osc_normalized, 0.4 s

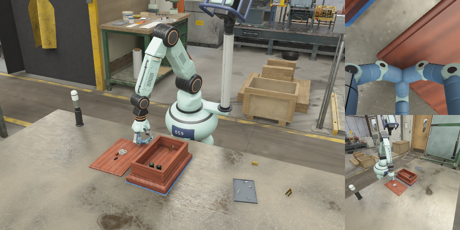R 317 -128 14, -1 0 -100, 35 -94 0, 0, tips 0 -8 129, 6 3 129, -6 3 128. Base. Camera 1561 565 907, -82 -34 -45, -39 92 2

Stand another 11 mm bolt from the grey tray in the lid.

[-0.002, 0.001, -0.024, 0.000, 0.000, 0.000, 0.89, 0.000, -0.024, 0.018, 0.031, 0.018, 0.025, -0.031, 0.019, 0.027, 0.000, 0.000, 0.000]
